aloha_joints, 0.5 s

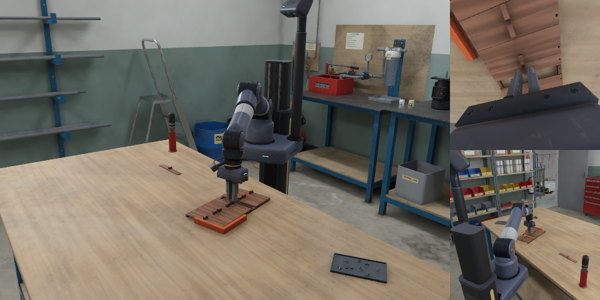R joints -16 73 32 -1 75 24, 695 175 42, 0 -1 -100, -15 -99 1, 14. Torso joints 455. Base. Camera 1920 819 660, -84 -46 -30, -48 88 0
[-0.272, 1.283, 0.551, -0.010, 1.304, 0.425, 0.12, 0.455, 0.000, 0.000, 0.000]

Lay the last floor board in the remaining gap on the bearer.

[-0.272, 1.271, 0.549, -0.010, 1.317, 0.426, 0.12, 0.455, 0.000, 0.000, 0.000]
